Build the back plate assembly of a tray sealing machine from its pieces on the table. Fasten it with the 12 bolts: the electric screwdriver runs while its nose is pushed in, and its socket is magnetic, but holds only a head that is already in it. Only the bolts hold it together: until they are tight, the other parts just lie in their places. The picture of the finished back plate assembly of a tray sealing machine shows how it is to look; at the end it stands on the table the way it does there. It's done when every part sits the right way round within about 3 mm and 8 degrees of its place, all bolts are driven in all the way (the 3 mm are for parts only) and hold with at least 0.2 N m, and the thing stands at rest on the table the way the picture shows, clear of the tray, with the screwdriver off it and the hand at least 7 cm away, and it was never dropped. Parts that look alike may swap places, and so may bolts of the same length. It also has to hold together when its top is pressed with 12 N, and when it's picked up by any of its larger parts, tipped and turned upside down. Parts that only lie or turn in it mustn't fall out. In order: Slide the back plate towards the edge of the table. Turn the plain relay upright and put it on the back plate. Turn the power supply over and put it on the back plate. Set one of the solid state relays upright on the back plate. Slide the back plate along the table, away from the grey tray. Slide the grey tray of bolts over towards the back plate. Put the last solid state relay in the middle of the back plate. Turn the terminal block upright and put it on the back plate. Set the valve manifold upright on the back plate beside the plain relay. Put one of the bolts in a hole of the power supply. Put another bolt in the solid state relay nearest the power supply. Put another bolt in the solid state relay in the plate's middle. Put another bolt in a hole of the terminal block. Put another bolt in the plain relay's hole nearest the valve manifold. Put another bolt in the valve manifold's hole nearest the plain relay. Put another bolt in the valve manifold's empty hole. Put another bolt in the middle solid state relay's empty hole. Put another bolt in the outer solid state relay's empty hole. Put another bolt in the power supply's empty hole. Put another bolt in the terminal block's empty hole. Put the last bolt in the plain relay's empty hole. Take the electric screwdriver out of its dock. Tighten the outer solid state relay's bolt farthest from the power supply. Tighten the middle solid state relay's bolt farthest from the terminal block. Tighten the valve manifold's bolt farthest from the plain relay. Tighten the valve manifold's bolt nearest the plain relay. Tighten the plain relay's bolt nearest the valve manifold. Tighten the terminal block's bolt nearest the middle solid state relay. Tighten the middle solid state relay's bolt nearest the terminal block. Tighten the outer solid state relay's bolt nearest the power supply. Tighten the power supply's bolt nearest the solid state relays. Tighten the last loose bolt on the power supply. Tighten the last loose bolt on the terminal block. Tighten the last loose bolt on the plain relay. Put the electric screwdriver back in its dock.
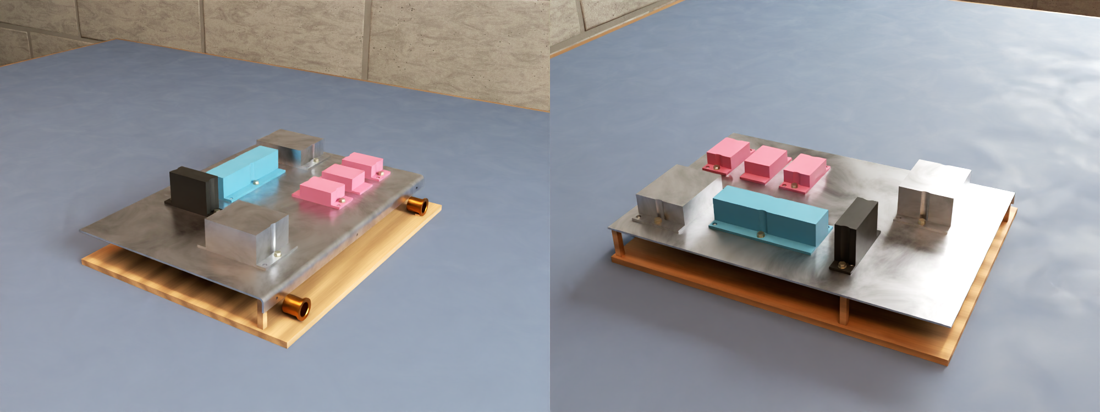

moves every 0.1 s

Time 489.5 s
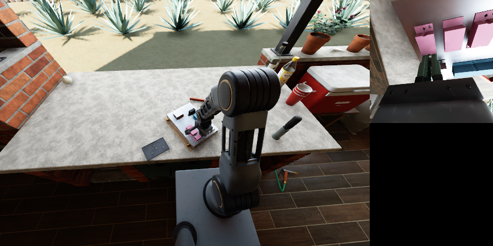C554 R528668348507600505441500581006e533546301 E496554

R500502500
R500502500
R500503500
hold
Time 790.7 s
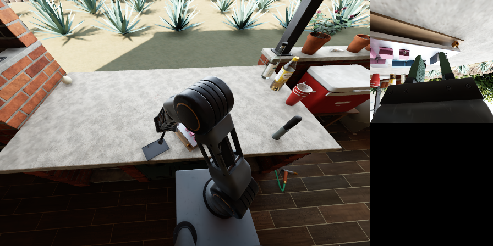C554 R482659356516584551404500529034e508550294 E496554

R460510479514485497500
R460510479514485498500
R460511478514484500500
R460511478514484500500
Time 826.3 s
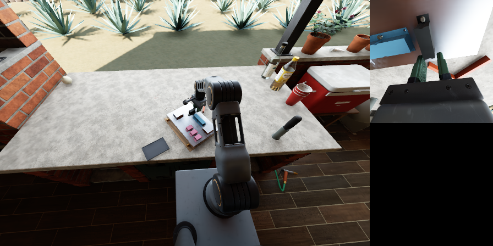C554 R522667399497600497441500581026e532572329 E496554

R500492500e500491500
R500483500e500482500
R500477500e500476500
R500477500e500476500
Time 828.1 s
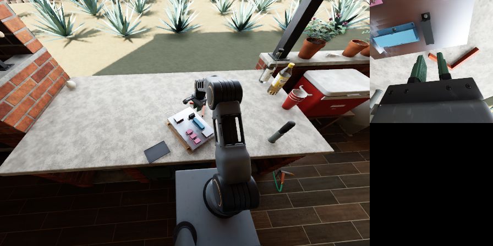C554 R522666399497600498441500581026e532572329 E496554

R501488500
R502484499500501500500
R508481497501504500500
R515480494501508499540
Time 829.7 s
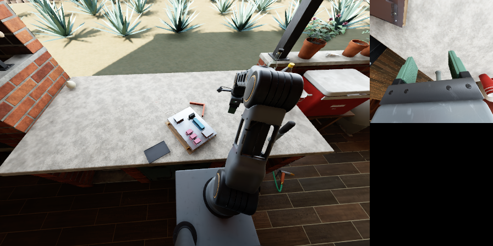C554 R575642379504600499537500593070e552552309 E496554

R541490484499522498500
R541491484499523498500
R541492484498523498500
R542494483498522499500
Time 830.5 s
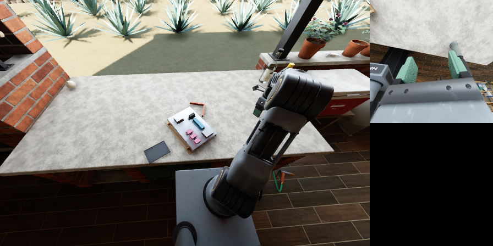C554 R611637365505599490588501547070e566553305 E496554

R541497483498523499500
R540496483498523499500
R540496484498523499500
R541497484498523499500
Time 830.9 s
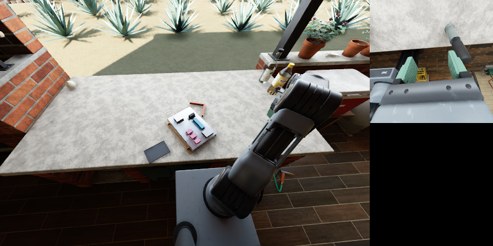C554 R629635358501599486599501514070e575558305 E496554

R541497483498523499500
R540497483498522500500
R537497485498520500500
R532498487498518500500
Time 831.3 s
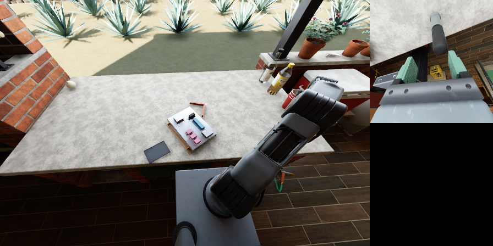C554 R646634351496599483598501481070e585565304 E496554

R522498490499513500500
R514499494500508499500
R507499498500504499500
hold
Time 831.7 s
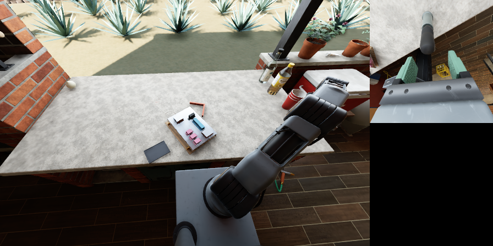C554 R651634349495598483596500470070e590570304 E496554

R500500500
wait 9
R500500500500500500496
R499502500
R498505501
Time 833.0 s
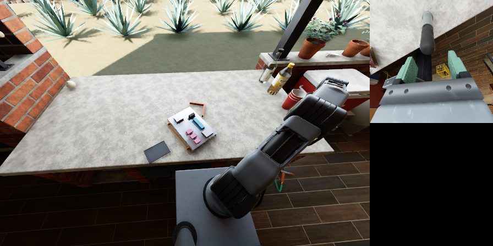C554 R651634349495598483596500471066e589569304 E496554

R497510502
R497516502
R497523501
R498527501
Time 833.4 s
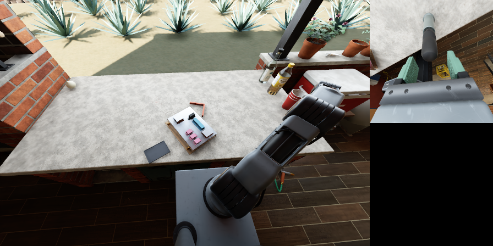C554 R650639350495598483596500471066e590571305 E496554

R499527501
R500524500
R500517500
R499511500
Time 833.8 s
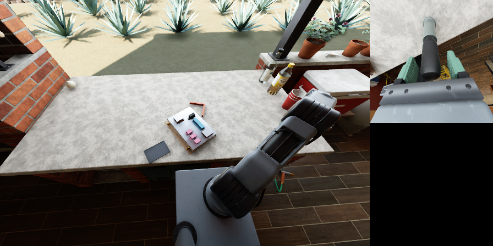C554 R650651350495598483596500471066e591574307 E496554

R499505500
R500502500
hold
R500499500500500500460
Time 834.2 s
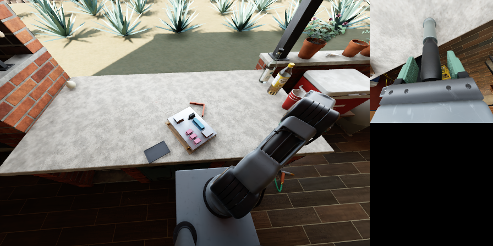C554 R650653350495598483596500471066e591574307 E496554

R500499500500500500460
R500500500500500500460
hold
hold
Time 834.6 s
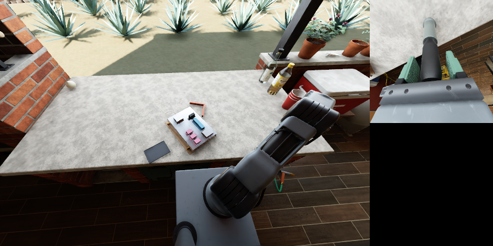C554 R650652350495598483596500471057e591574307 E496554

R500499500500500500460
R500500500500500500460
R500500500500500500461
hold
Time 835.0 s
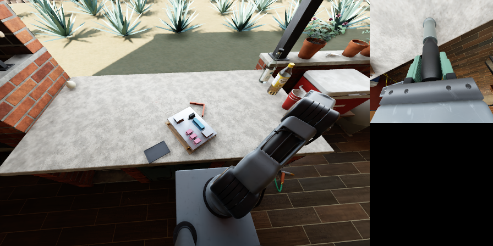C554 R650652350495598483596500471038e591574307 E496554

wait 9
R500499500
R500496500
R500492500
R500486500
R500479500
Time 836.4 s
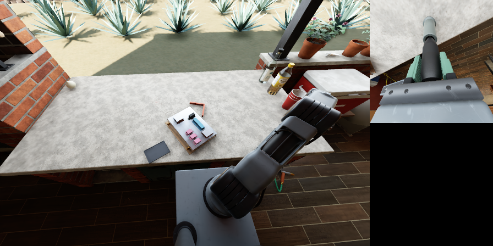C554 R650648350495598483596500471038e591573306 E496554

R500474500
R500470500
R500469500
R500468500
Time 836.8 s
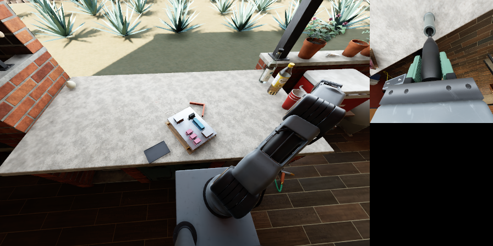C554 R650638350495598483596500471038e589570305 E496554

R500468500
R500471500
R500476500
R500482500
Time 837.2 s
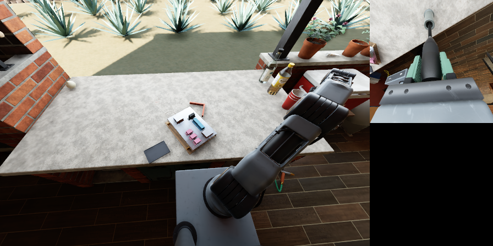C554 R650625350495598483596500471038e588567304 E496554

R499489500
R495495500500499500500
R489498499500497500500
R479498498500495500500
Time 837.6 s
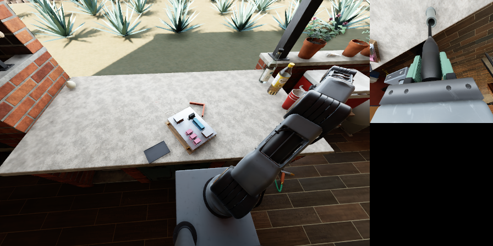C554 R647623350495598483596500473038e586565303 E496554

R470497497500494500500
R461497497500493500500
R456497497500492500500
R455496496500491500500
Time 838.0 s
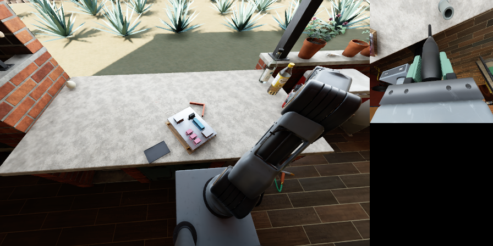C554 R629622348498599483599500485038e575554298 E496554

R455495496500491501500
R454496496500491501500
R454496497499491500500
R454496497499491500500
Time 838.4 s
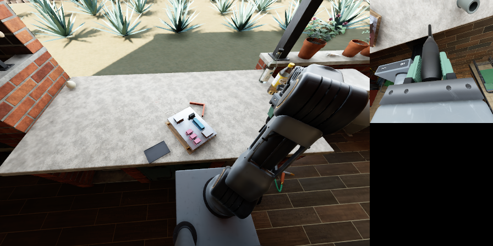C554 R609621346500598482600499498038e562545292 E496554

R454496496500491501500
R454496496500491501500
R455496496500491500500
R455498497500491500500
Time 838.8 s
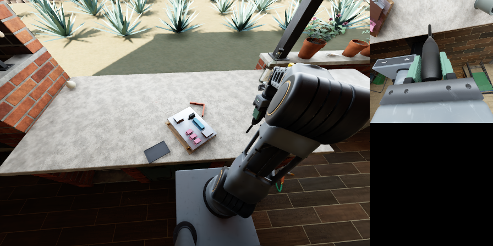C554 R589620344503598483599499512038e552540284 E496554

R455500497500492501500
R455502496500492501500
R455503497500491500500
R455503497500491500500
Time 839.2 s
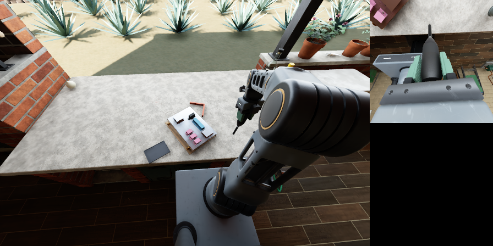C554 R570621342505598483597499525038e545538278 E496554

R455504497500491501500
R455505497500491501500
R455505497500491500500
R454504497500491500500
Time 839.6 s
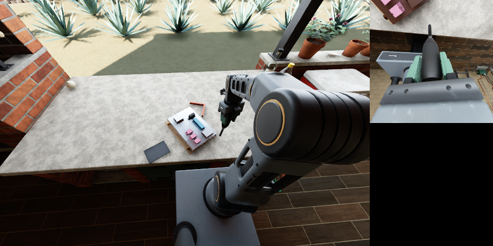C554 R553624341507598484593499537038e541537273 E496554

R454504497500492501500
R455505498499492501500
R456505498500491501500
R456505497500491501500
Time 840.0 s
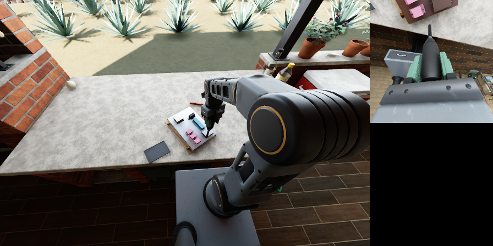C554 R531627339509598485586500550038e539537272 E496554

R457505497500492500500
R463506498500493500500
R472507499500495501500
R483505500500497501500
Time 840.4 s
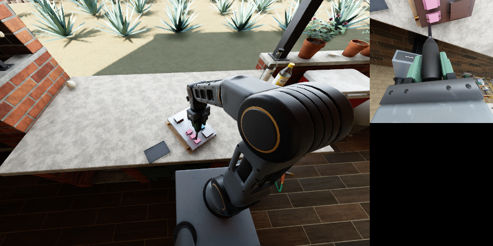C554 R517630337510598486581500558038e536537275 E496554

R491504501
hold
hold
R500498500
hold
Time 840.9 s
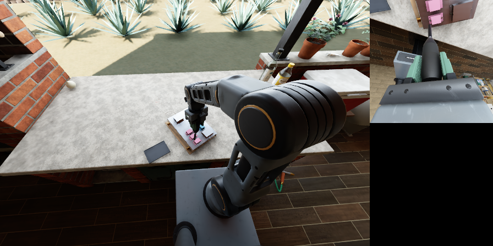C554 R515631337510598486581500559038e535538276 E496554

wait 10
R500500500500499500500
R501502500
R501504500
R501508500
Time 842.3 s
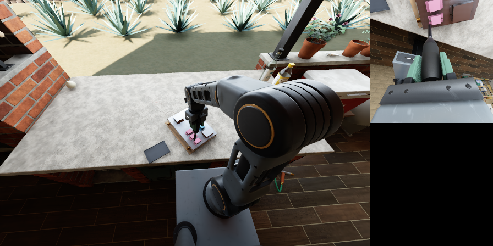C554 R516632337510598486580500559038e535538277 E496554

R501511499499500500500
R501513499
R501511500
R501507500
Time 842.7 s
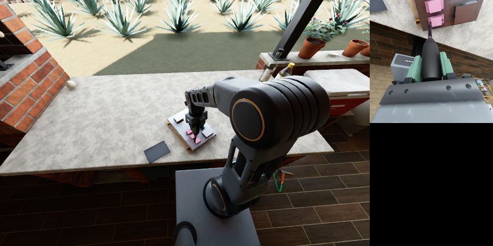C554 R516637337510598485580500559038e534538280 E496554

R500503500
R500501500
hold
hold
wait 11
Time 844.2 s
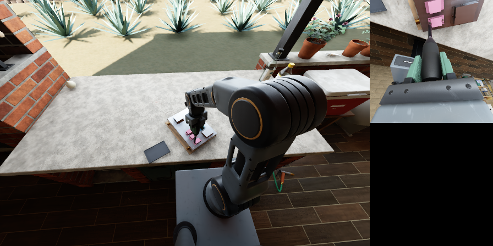C554 R516639337510598485580500559038e534539281 E496554

R500501502
R500503503
R500503503
R500503501
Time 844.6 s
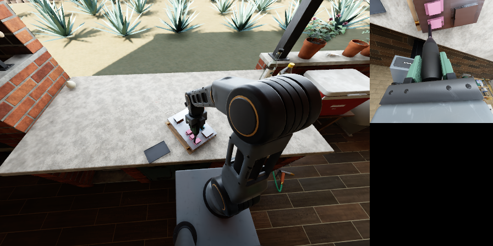C554 R516640338510598485580500559038e533539282 E496554

R500504500
R500504500
R500503500
R500503500
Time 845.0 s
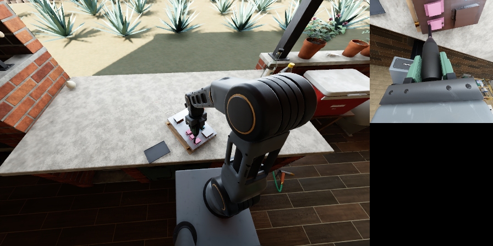C554 R516642338510598485580500559038e533539284 E496554

R500503500
R500504500
hold
hold
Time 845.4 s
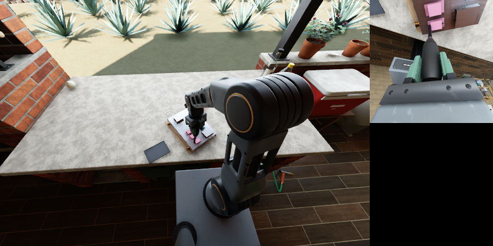C554 R516643338511598485580500559038e532540285 E496554

hold
R501503500
hold
R500503500
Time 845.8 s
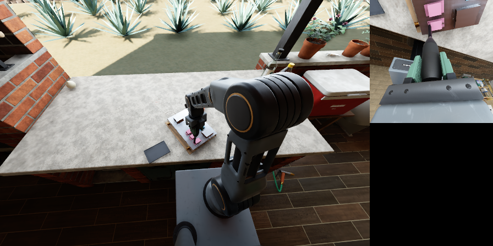C554 R516643338510598485580501559038e532540285 E496554

hold
hold
R500503500
hold
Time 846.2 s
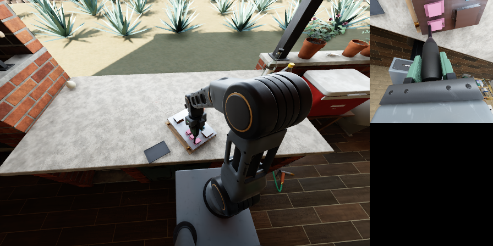C554 R516644338511598485580500559038e532540285 E496554

hold
hold
R500503500
hold
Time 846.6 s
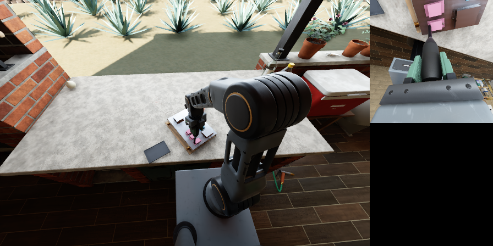C554 R516644338511598485580500559038e532540285 E496554

R500503500
hold
R500503500
hold
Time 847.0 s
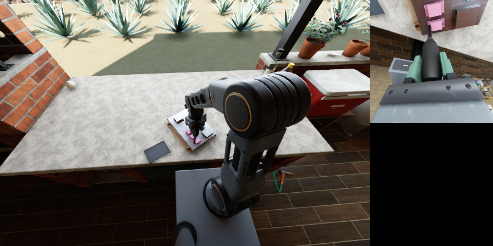C554 R516644338511598485580500559038e532540286 E496554

R500503500
hold
R500503500
hold
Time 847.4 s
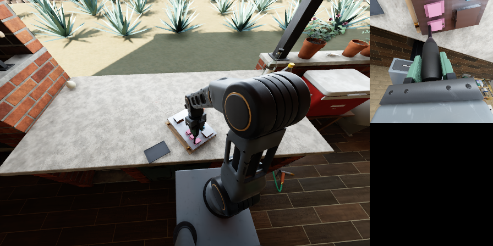C554 R516644338511598485580500559038e532540286 E496554

R500503500
hold
R500503500
hold
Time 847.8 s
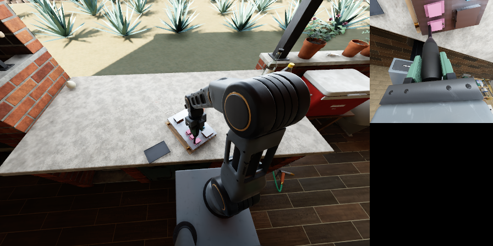C554 R516644338511598485580500559038e532540286 E496554

R500503500
hold
R500504500
hold
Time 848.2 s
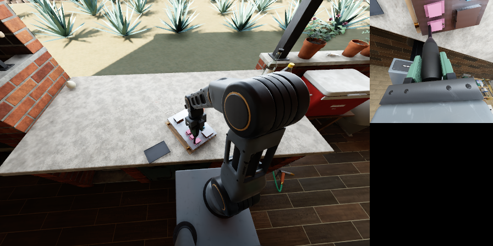C554 R516645338511598485580500559038e532540286 E496554

hold
hold
hold
hold
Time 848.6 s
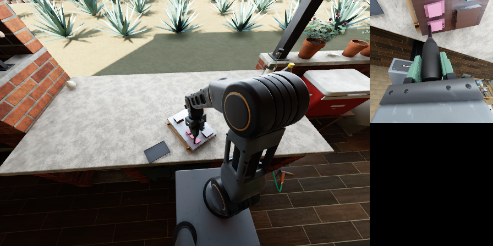C554 R516645338511598485580500560038e532540286 E496554

hold
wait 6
R500502500
R500500500
R500498500
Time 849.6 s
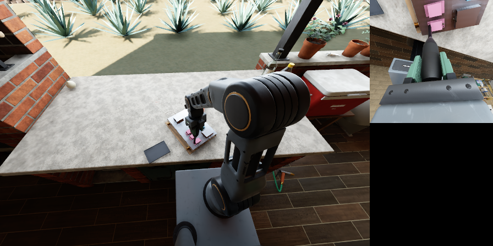C554 R516644338511598485580500559038e532540286 E496554

R500496500
R500493499
R499489499
R499489499
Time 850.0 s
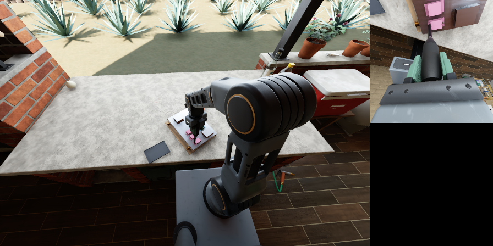C554 R516642338510598485580500559038e533539283 E496554

R498493500
R497495502
R496495504
R493495510
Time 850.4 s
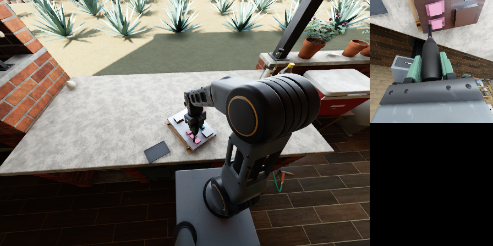C554 R515639339510598485580500559038e533539283 E496554

R489495516
R485496523
R482497526
R483499525
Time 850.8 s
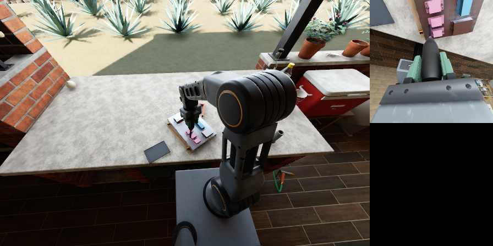C554 R509638346511598485580500559038e529542290 E496554

R485501521
R490501514
R494501508
R497500504
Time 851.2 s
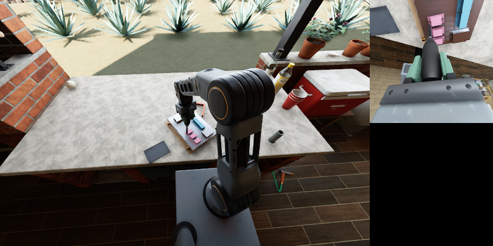C554 R503639354511598485580500559038e526545296 E496554

hold
hold
hold
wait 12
R500501502
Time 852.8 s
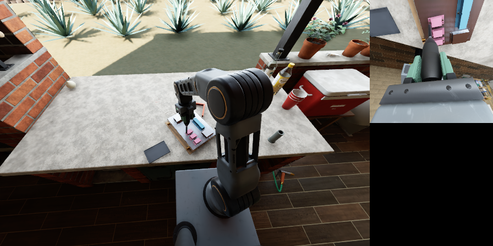C554 R503639355510598485580500559038e526545296 E496554

R500503503
R500504503
R501504501
R501504500
